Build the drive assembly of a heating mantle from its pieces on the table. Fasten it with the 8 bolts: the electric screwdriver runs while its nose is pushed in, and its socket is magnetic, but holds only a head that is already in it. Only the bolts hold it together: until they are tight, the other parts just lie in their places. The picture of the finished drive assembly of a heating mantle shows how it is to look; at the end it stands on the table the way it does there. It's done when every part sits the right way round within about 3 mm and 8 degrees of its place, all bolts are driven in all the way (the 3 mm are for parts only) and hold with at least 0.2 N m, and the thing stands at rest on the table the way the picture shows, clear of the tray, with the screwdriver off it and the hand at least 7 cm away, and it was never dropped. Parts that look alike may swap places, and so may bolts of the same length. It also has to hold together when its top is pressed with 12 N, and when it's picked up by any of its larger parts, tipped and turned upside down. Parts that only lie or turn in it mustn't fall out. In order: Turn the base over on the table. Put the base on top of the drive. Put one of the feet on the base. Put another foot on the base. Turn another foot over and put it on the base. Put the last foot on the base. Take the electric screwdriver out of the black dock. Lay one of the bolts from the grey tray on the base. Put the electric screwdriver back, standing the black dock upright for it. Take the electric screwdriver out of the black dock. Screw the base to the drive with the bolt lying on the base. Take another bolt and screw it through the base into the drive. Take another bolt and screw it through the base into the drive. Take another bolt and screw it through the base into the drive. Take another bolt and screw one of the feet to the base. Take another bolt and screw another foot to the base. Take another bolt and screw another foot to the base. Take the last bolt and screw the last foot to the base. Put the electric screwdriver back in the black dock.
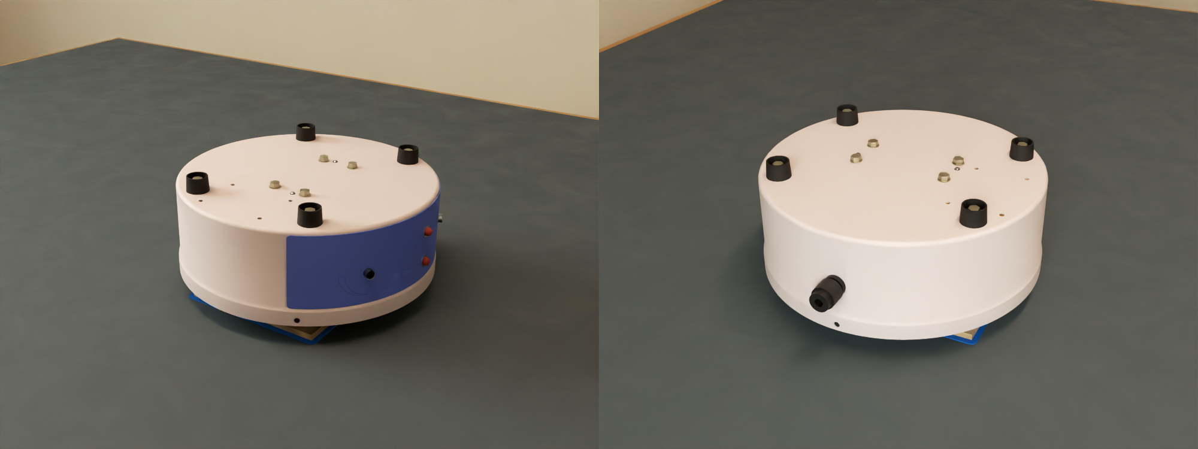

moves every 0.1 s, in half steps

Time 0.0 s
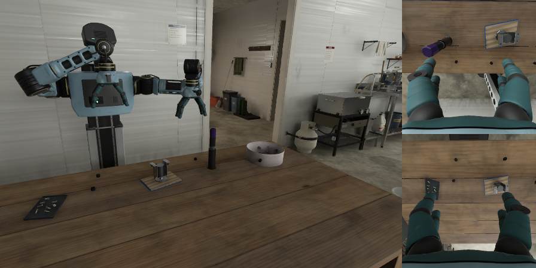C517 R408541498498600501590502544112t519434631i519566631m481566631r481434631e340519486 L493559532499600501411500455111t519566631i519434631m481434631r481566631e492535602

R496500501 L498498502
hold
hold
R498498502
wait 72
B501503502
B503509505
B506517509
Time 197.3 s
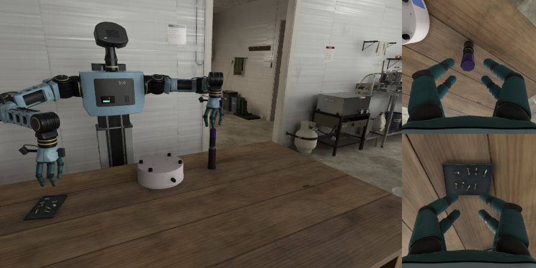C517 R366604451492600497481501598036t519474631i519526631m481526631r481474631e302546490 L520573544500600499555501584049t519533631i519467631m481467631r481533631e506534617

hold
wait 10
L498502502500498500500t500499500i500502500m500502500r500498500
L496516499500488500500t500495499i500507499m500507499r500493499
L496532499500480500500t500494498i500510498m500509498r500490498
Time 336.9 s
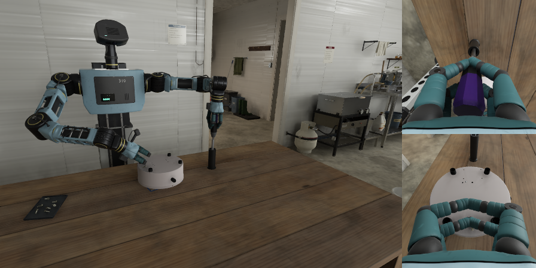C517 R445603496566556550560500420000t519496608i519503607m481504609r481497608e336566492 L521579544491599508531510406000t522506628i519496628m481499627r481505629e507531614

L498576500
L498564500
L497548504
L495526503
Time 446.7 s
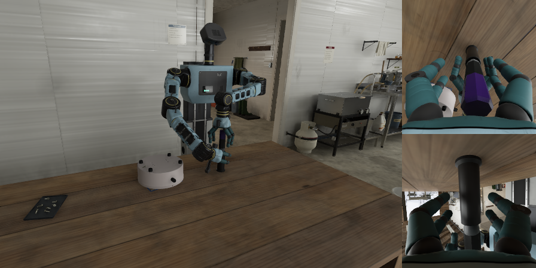C517 R532613534548544576416497554066t519459631i519541631m481541631r481459631e466554546 L531596539498600499586501450083t519550631i519450631m481450631r481550631e584530593

R492488488
R483478472
R474470458
R470466453498500500500
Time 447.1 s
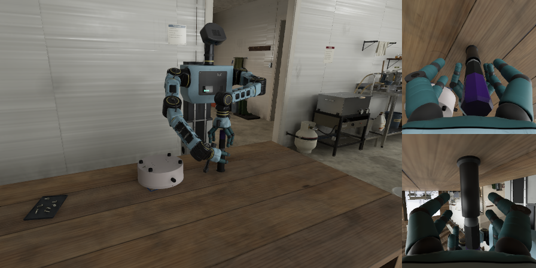C517 R529610529548544576416497554066t519459631i519541631m481541631r481459631e468553546 L531596539498600499586501450083t519550631i519450631m481450631r481550631e584530593

R468464457493496495500
R467462461484490489500
R467460469468480475500
R470460478456472467500
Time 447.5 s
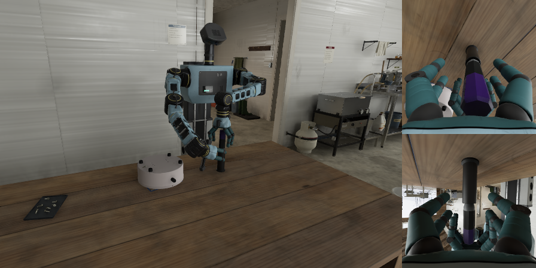C517 R523604521547547575414508550066t519459631i519541631m481541631r481459631e469549544 L531596539498600499586501450083t519550631i519450631m481450631r481550631e584530593

R472460484449466459500
R474458487447462459500
R474456489445460459500
R471454490446458461500 Lt500496500i500504500m500503500r500497500
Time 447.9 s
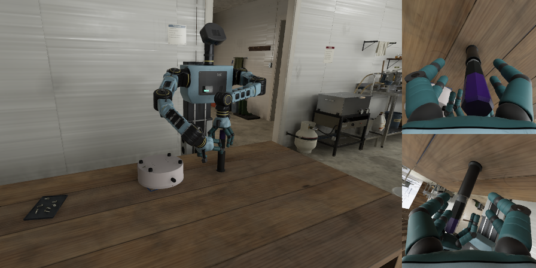C517 R518597518544559567412542521066t519459631i519541631m481541631r481459631e455543542 L530596539498600499586501450083t519550631i519450631m481450631r481550631e584530593

R469456492448454463500 L502500500t500493501i500510501m500510501r500491501
R469460494450452466500t500501500i500499500m500499500r500501500 L504500501498498500500t500485501i500522500m500522500r500479500
R472468497450450466500 L504500499496498499500t500478498i500532496m500533496r500467496
R477478502451448468500i500498500 L506500499t500478496i500532493m500533493r500468493
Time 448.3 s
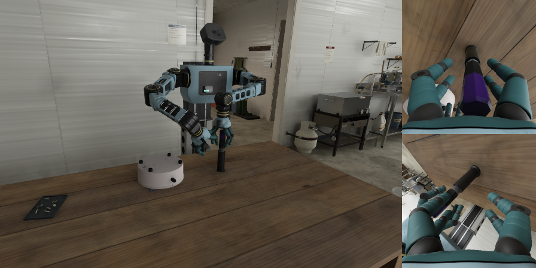C517 R512591517541570559423561480065t519460631i519541631m481540631r481459631e445538543 L531596538498600498587500450050t519535632i519469631m481469631r481532632e584530593

R481482504451446470500t500505500i500493500m500493500r500507500 L506500499496498501500t500503500i500493500m500493500r500507500
R484484507452446472500t500508499i500487499m500488499r500512499 L506500499t500507501i500486502m500486502r500514502
R484484507452444474500t500512499i500482498m500482498r500518498 L506498501496496501500m500483503r500518502
R482484509454442477500t500499500i500502500m500502500r500498500e472480509 L506498501t500498500i500497500m500496500r500503500
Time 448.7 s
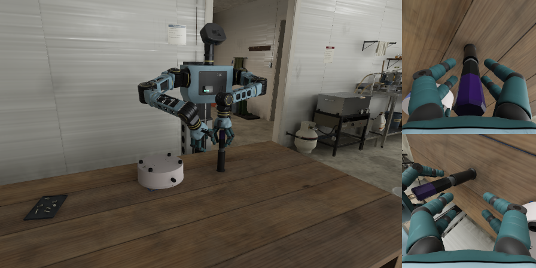C517 R508589517537578550445562444051t519466630i519532630m481533631r481467631e438535545 L532596537498600496587500451048t519534631i519470631m481470631r481532631e585530593

R482486509455438479500 L506500501496496499500i500501500m500501500r500498500
R482486511457438481500t500495501i500509501m500509501r500492501 L504500501r500496500
R479488512458436484500
R479486512458436486500t500501500i500500501m500500501
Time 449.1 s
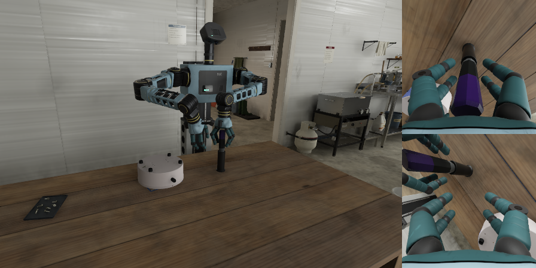C517 R504588517531587539479546414055t519464631i519535631m481536631r481465631e432532547 L532596537498600495588499453046t519531631i519469631m481469631r481532631e586529593

R479486512459434490500m500499500
R481486513461434492500i500499500r500501500
R482486511462432495500t500504500i500493499m500493499r500507499
R482488509464432495500t500508499i500488498m500488498r500513498
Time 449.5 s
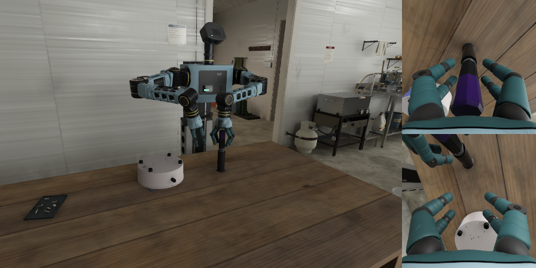C517 R500586518522594525525520405052t519466631i519534631m481534631r481466631e427530550 L532596537498600495588499453046t519531631i519469631m481469631r481532631e586529593

R482488509468436498500t500512498i500482496m500482496r500519496
R484488509474446499500t500498501i500503501m500503501r500497501
R488490508482460500500i500508501m500508501
R493494505489476502500t500493501i500511502
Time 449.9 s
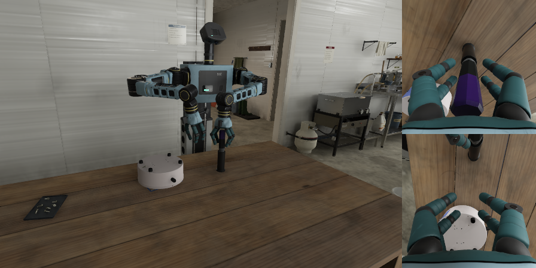C517 R497584518517597516554504416038t519471631i519525630m481525630r481475630e424528552 L532596537498600495588499453046t519531631i519469631m481469631r481532631e586529593

hold
hold
R501498504500500500500
hold
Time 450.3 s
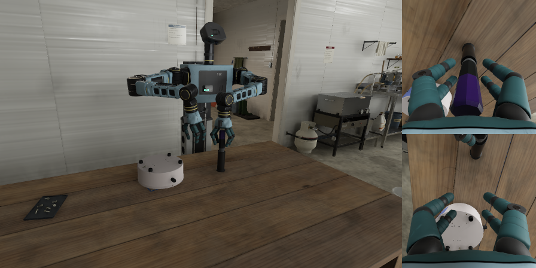C517 R497584518515598514560502420050t519467631i519533631m481533631r481467631e424528552 L532596537498600495588499453046t519531631i519469631m481469631r481532631e586529593

hold
hold
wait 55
L502500502t500499500i500502500m500501500r500498500
L502502502500498498500t500494499i500510498m500509498r500490498
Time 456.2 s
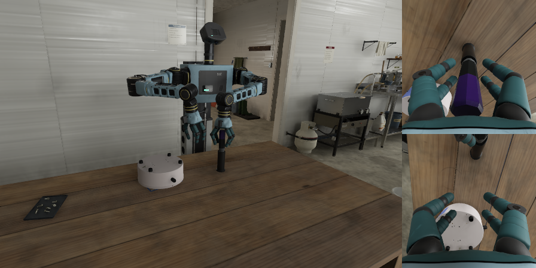C517 R497583518515598514560502420050t519467631i519533631m481533631r481467631e424528552 L532596537498600495588499453044t519531631i519470631m481470631r481531631e586529593

L500504502t500488498i500518496m500518496r500481496
L500504502499496496500t500480494i500528490m500529490r500471490
L500504502499496496500t500483495i500524492m500524492r500476491
L502506502t500505502i500491503m500491503r500510503
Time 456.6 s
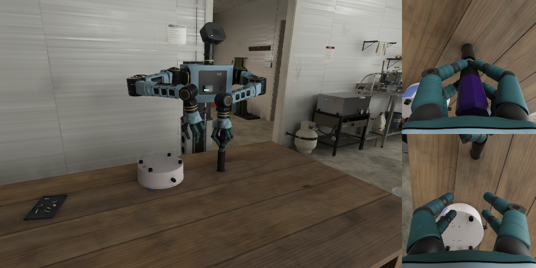C517 R497584518515598514560502420050t519467631i519533631m481533631r481467631e424528552 L532597537501600495589497455007t519513627i519490626m481491625r481511627e584529593

R502498502 L502506502t500511505i500484506m500483506r500514505
L502508500t500512505i500482506m500481507r500516506
Lt500504501i500491503m500490503r500509503
Lt500499500i500499501m500499501r500501501
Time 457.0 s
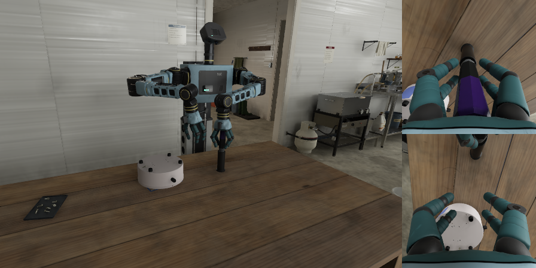C517 R497584518515598514560502420050t519467631i519533631m481533631r481467631e424528552 L532598536501600495589497455034t519525632i519474632m481473632r481526632e584530593

Lt500498499i500502499m500503499r500498499
Li500503499r500497499
hold
L502500502
hold
Lt500498500i500503499m500504499r500496499
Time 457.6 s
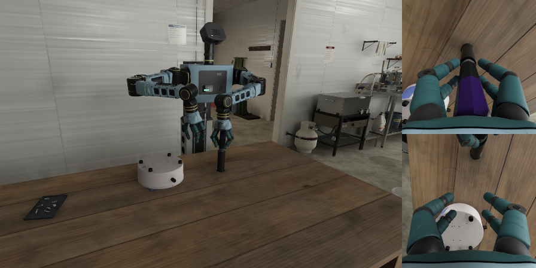C517 R497583518515598514560502420050t519467631i519533631m481533631r481467631e424528552 L532598536501600494589497455030t519523631i519477631m481476631r481523631e584530593

L499502504t500495499i500509498m500509498r500491498
L499504504t500489497i500517495m500517495r500483495
L501506504t500483493i500525489m500525489r500474489
L504506503t500502502i500496502m500496502r500504502
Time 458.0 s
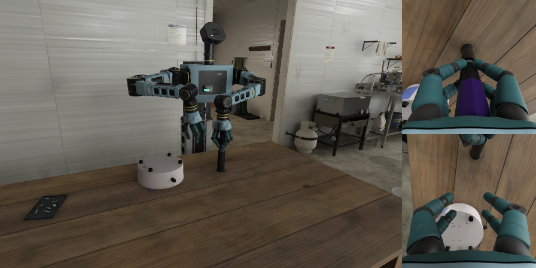C517 R497583518515598514560502420050t519467631i519533631m481533631r481467631e424528552 L532599537501600494589497455007t519512628i519489628m481492627r481510628e584530593

L504506503t500508503i500490503m500488504r500511503
L502498502t500510504i500488504m500485505r500513504
L502498502t500505501i500491503m500489503r500511503
Lt500501500i500498501m500497501r500503501
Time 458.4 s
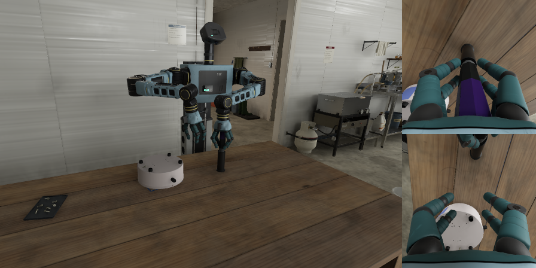C517 R497584518515598514560502420050t519467631i519533631m481533631r481467631e424528552 L532599537501600494589497455027t519522632i519478631m481478631r481522632e584531593

Lt500498500i500501500m500501500r500499500
L501498504i500503499m500503499r500497499
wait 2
Lt500494500i500505500m500505500r500495500
Lr500495500
Lt500493499i500505500m500505500r500495500
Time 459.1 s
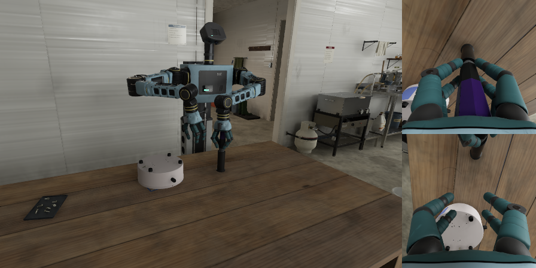C517 R497583518515598514560502420050t519467631i519533631m481533631r481467631e424528552 L532599537501600494589497455017t519516632i519483631m481482631r481518631e584530593

Lt500493499i500505500m500505500r500495500
Lt500494500i500505500m500505500r500495500
Lt500495500i500505500m500505500r500495500
Lt500494500i500506500m500506500r500500499
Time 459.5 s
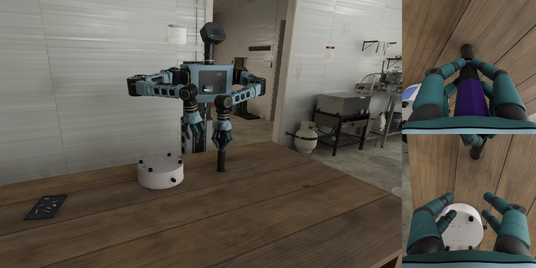C517 R497583518515598514560502420050t519467631i519533631m481533631r481467631e424528552 L532599537501600494589497455007t519510632i519487632m481486632r481514632e584530593

Lt500494499i500506499m500506499r500501499
Li500507499m500507499
L502500502i500508499m500508499
hold
Li500505498m500506498r500498499
Lt499488494i500515492m500516492r500487495
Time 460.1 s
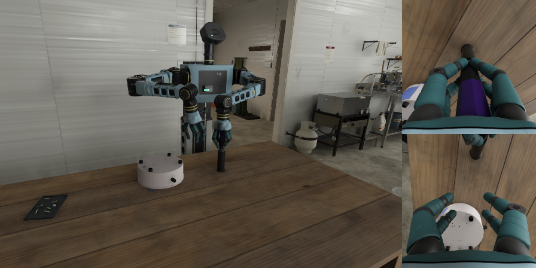C517 R497583518515598514560502420050t519467631i519533631m481533631r481467631e424528552 L532599537501600494589497455003t519509632i519490633m481488633r481516631e584530593

Lt499482491i500524486m500525486r500477490
Lt499479488i500528482m500530482r500473486
Lt499480489i500527484r500476487
hold
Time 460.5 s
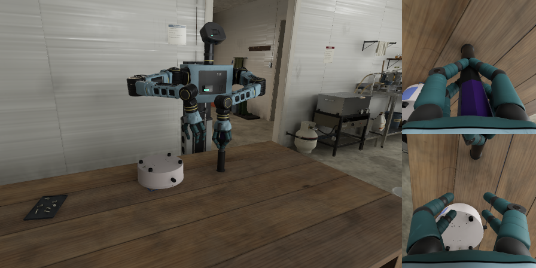C517 R497584518515598514560502420050t519467631i519533631m481533631r481467631e424528552 L532600537501600495589497455000t520506631i519493631m481491631r481511630e584531593

Lm500527484
hold
Lt499482490
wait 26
Lt499484492i500523487m500525486r500480490
Lt499494496i500512493m500513493r500489495
Lt499505500i500498499m500499499r500500501
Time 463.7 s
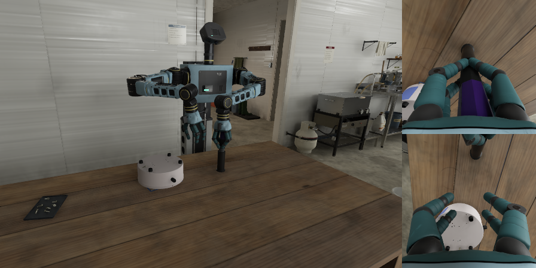C517 R497583518515598514560502420050t519467631i519533631m481533631r481467631e424528552 L532600537501600494589497455000t520506631i519492631m481491631r481511630e584531593

Lt499509500i500493500m500494499r500504501
Lt499510501i500492501m500494500
Lt498509501i500493501m500495500r500504501
Li500494500r500504501
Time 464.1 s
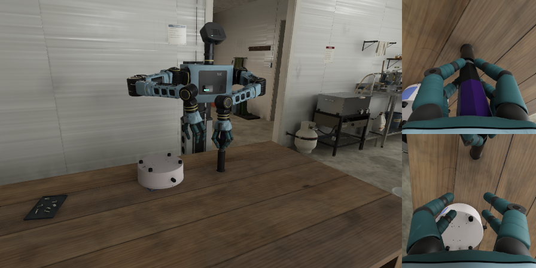C517 R497584518515598514560502420050t519467631i519533631m481533631r481467631e424528552 L533599536501600494589496455015t519517631i519485631m481485631r481515631e584530593

Lt499500500i500495500m500497500
Lt500498500i500498500r500501500
Li500501500r500499500
L502498502500498500500i500503500m500501500
L502498502502496502500t500497499i500504499m500505499r500495499
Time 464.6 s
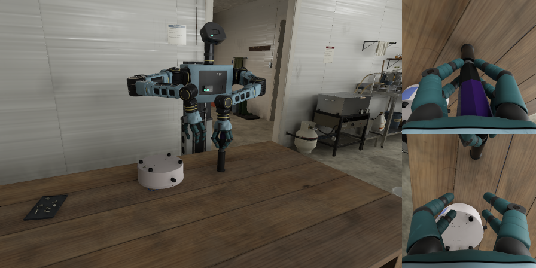C517 R497583518515598514560502420050t519467631i519533631m481533631r481467631e424528552 L532599537501600494589496455016t518516631i519483631m481483631r481516631e584530593

L502498502503496505500t500493498i500509497m500511497r500490497
L502500502505496507500t500491497i500511496m500513496r500487495
L502498502505496507500t500495498i500507498m500509497r500492497
L504498503503494507500t500498499i500504499m500505498r500496498
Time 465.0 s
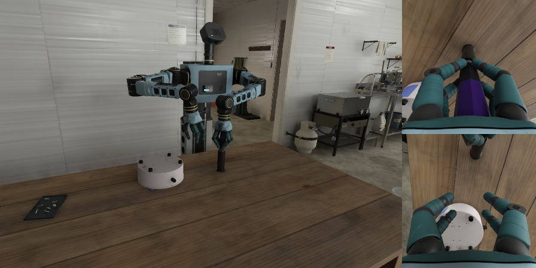C517 R497584518515598514560502420050t519467631i519533631m481533631r481467631e424528552 L532600536499600497590500457007t518512630i519488630m481488630r481511630e584531593

Lt500500499i500502500m500503499r500498499
L504498503501496504500t500501500i500501500m500501500r500499500
Li500499500m500501500r500499500
Lm500501500r500501500
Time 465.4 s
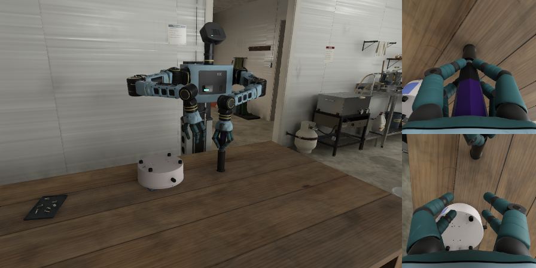C517 R497583518515598514560502420050t519467631i519533631m481533631r481467631e424528552 L532599536495600498591503460009t519513630i519487630m481487631r481512630e585532593

L502498502500500500500t500501501i500499500m500500499
Lt500498500i500501499m500503499r500497499
Lt500494498i500507497m500509496r500491497
Lt500490496i500514494m500515494r500485494
Lt500490496i500515494m500516493r500484493
Lt500490496i500516493m500517492r500483492
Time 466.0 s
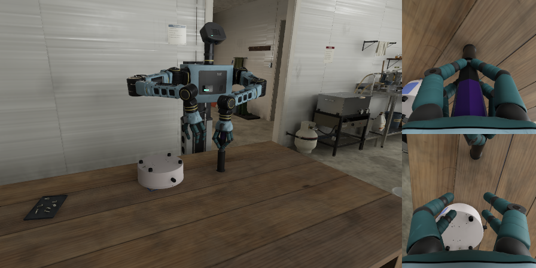C517 R497584518515598514560502420050t519467631i519533631m481533631r481467631e424528552 L533600536495600498591503460004t519509629i519489629m481489630r481510630e585532593

Lt500488494i500520490m500521489r500480489
Lt500487494i500521489m500522488r500478488
Lt499487494i500522489m500523488r500477488
Li500522488r500477487
Lt499488494
Li500522488m500523487
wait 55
L501488504
L501472504
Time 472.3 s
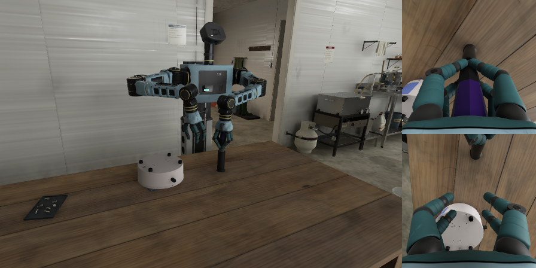C517 R497584518515598514560502420050t519467631i519533631m481533631r481467631e424528552 L533599536495600498591503460000t519507629i519490629m481491630r481508629e585532593

L501448506
L501426506
L499412506
L497408506
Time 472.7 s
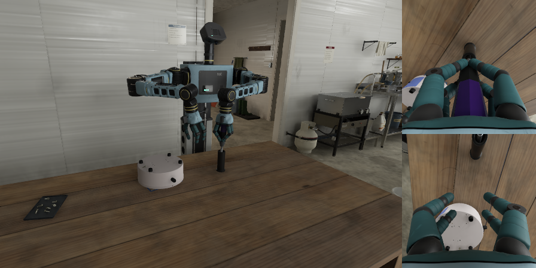C517 R497583518515598514560502420050t519467631i519533631m481533631r481467631e424528552 L533588537495600498591503460000t519507629i519491629m481491629r481508630e587526593

L497406504
L499404504
L507404505
L515406509
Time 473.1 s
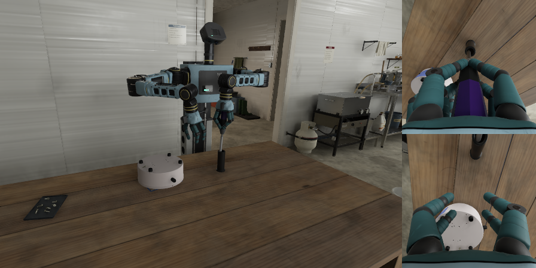C517 R497584518515598514560502420050t519467631i519533631m481533631r481467631e424528552 L532572537495600498591503460000t520507629i519491629m481491629r481508629e587519593

L537422521500490500500
L566442537500478498500
L594466553502466498500
L607482558502462498500
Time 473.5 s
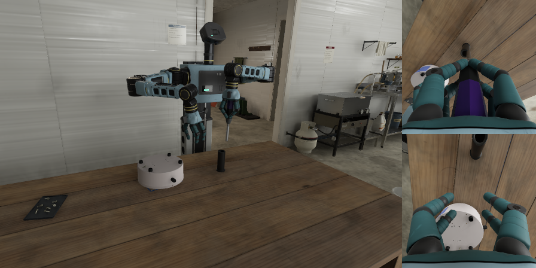C517 R497584518515598514560502420050t519467631i519533631m481533631r481467631e424528552 L542561542496600497595503470000t520507629i519491629m481491629r481508629e597513597

L607496559504462499500t499487494
L605502559504462499500
L602506561504462499500r500477487
L605506559502462498500i500522488
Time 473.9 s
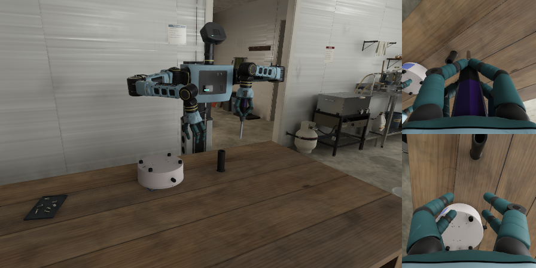C517 R497583518515598514560502420050t519467631i519533631m481533631r481467631e424528552 L560561552497600498600503493000t520506629i519491629m481492629r481508629e614514607

L607504559503462496500
L609500560503462496500
L607498559502462498500
L605496557502462498500
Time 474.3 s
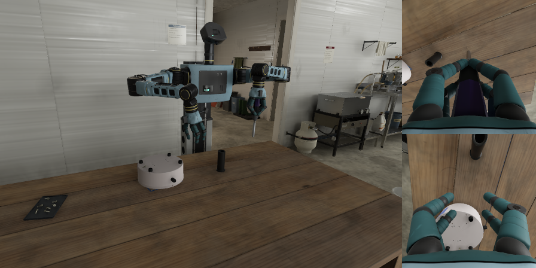C517 R497583518515598514560502420050t519467631i519533631m481533631r481467631e424528552 L577561561499600498599501513000t520506629i519491629m481492629r481508629e627515622

L605498557502462498500
L603498557503464496500
L592500553502468498500
L575500543502474498500
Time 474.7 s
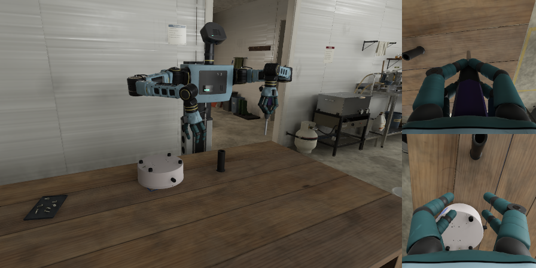C517 R497583518515598514560502420050t519467631i519533631m481533631r481467631e424528552 L595561570500600498594501535000t520506629i519491629m481492629r481508629e635516637

L555500531502480498500
L533500521502488498500
L516498511500494498500
hold
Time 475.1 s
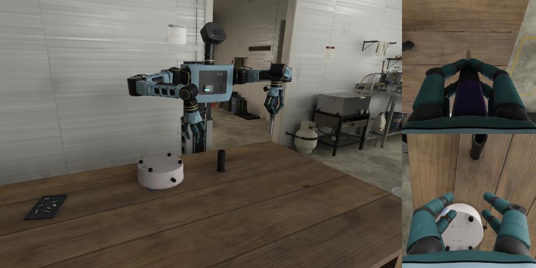C517 R497583518515598514560502420050t519467631i519533631m481533631r481467631e424528552 L604562575500600499589500545000t520506629i519491629m481492629r481508629e637517643

hold
hold
hold
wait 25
B500496500
